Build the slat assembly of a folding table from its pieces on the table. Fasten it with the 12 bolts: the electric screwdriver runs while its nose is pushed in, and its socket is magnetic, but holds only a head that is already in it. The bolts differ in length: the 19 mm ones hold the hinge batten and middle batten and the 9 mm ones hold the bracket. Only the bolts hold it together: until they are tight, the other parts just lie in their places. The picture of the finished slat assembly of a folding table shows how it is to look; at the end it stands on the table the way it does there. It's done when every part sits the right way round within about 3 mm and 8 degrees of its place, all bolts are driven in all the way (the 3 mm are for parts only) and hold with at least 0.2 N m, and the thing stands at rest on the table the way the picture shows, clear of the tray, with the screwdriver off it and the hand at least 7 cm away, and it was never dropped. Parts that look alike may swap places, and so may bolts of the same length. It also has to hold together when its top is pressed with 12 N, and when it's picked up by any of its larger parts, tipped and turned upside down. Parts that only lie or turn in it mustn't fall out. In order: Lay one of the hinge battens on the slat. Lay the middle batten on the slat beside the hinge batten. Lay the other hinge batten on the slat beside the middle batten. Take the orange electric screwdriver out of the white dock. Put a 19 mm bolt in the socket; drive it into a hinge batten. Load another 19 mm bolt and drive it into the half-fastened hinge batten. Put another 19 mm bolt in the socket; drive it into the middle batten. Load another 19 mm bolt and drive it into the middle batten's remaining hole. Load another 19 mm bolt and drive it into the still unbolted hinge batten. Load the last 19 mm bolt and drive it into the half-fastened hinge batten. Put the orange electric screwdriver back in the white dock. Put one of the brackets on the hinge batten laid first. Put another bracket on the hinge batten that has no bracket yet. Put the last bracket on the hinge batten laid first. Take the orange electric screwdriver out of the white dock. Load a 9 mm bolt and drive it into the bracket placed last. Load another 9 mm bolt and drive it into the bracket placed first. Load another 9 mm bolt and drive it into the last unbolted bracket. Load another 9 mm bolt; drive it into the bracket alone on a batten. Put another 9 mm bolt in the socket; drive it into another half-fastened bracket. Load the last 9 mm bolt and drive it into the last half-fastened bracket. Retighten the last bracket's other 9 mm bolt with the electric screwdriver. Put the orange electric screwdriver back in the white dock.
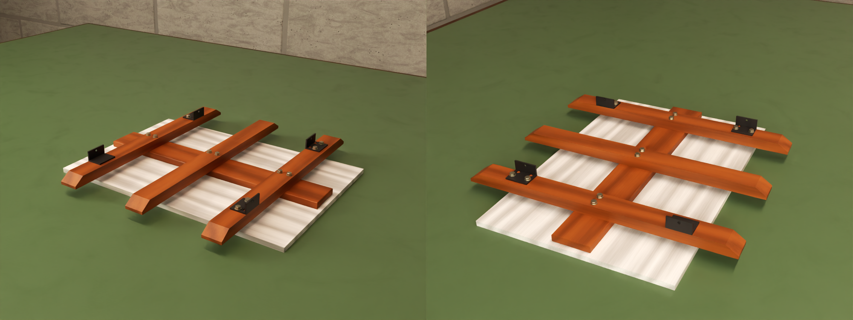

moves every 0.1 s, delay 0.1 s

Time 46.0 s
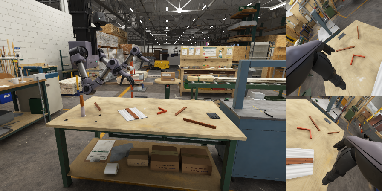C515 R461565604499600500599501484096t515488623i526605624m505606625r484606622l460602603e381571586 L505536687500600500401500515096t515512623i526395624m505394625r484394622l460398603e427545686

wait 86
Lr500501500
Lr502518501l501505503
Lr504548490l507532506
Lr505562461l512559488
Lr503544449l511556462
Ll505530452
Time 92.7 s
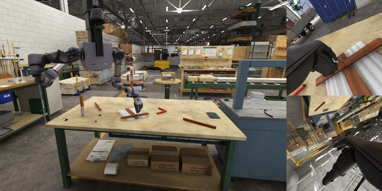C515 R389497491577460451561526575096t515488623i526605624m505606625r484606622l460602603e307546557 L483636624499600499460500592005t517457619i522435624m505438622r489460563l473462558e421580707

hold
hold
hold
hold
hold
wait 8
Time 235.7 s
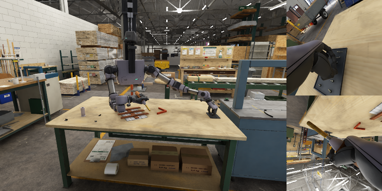C515 R507578557585447499544570557000t536561604i521536570m505535570r490531566l475529563e431613614 L673646627500600501446499584000t515459607i521447609m505456567r488459559l473461554e592584688

L477473480500501500500
L466482470500502500500
L461491465
L460495463499502501500i500504497
L462495464
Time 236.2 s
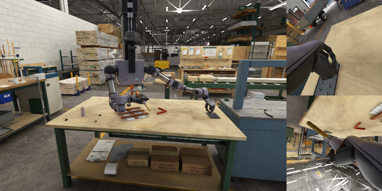C515 R507578557585447499544570557000t536561604i521536570m505535570r490531566l475529563e431613614 L659638614500600501448499585000t515459607i521447609m505456567r488459559l473461554e591585694

L461494461500502500500
L460494460500502500500
L459494462500502500500
Rm500511487 L458493464500502500500
L458493464500502500500
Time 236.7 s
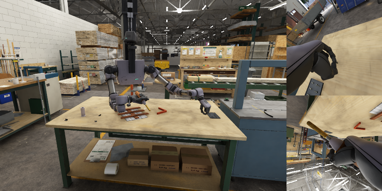C515 R507578557585447499544570557000t536561604i521536570m505535570r490531566l475529563e431613614 L639635595500600500450500587000t515459607i521448609m505456567r488459559l473461554e583596684

L458494463500502501500
L457494461500502501500t501499500
L459494461500502500500
L466494467
L475495475500501500500
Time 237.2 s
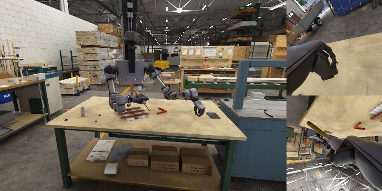C515 R507578557585447499544570557000t536561604i521536570m505535570r490531566l475529563e431613614 L618631576500600500453500588000t516459607i521448609m505456567r488459559l473461554e570606667

L488497487500501500500
L497499496
hold
hold
hold
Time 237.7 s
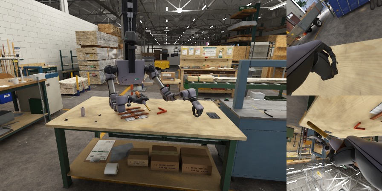C515 R507578557585447499544570557000t536561604i521536570m505535570r490531566l475529563e431613614 L614630571500600500454500589000t516459608i521448609m505456567r488459559l473461554e564607659

R500497500 L500499500
R500493500e500494500 L500494500e500494501
R501486500e500486500 L500487500e500487500
R501480499e500479500 L501480499e500479500
R501475499e500475500 L501476499e500475500
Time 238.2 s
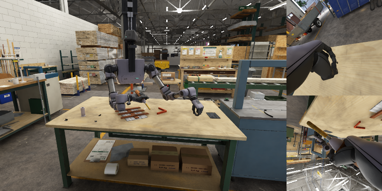C515 R507574557585447499544570557000t536561604i521536570m505535570r490531566l475529563e431611614 L613627571500600500454500589000t516459608i521448609m505456567r488459559l473461554e564605659

R500471499e499470500 L500471500e500470501
R500467500e499466500 L500467500e500466501
R500463500e499461501 L500464500e499461501
R500461500e499456503 L500462499e498457501
R500462500e498453504 L500463500e496453502
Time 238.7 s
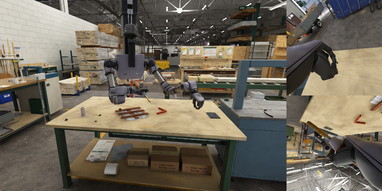C515 R507558557585447499544570557000t536561604i521536570m505535570r490531566l475529563e431598613 L614611571500600500454500589000t516459608i521448609m505456567r488459559l473461554e565592659

R500464500e498450506 L500464500e495450503
R501467500e497449508 L500468500e494450505
R500470500e496449510 L500471500e492450505
R500475500e495452511 L499476499e491453506
R500481500e495456512 L499482500e491457507
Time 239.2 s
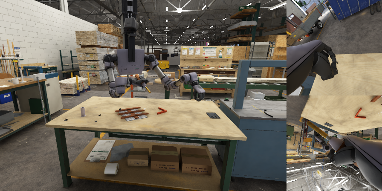C515 R507541557585448499544570557000t536561604i521536570m505535570r490531566l475529563e432584611 L614593571500600500454500589000t516459608i521448609m505456567r488459559l473461554e566577658

R500488500e495463512 L499488500e491464507
R500495500e496472511 Le492473506
R500498500e496479509 Le493480505
hold
hold
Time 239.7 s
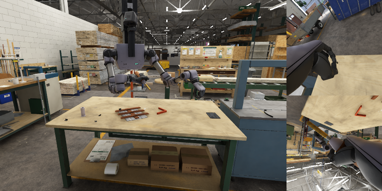C515 R507537557585447499544570557000t536561604i521536570m505535570r490531566l475529563e431572614 L614589571500600500454500589000t516459608i521448609m505456567r488459559l473461554e564566659

hold
hold
hold
B493504503
B479510508
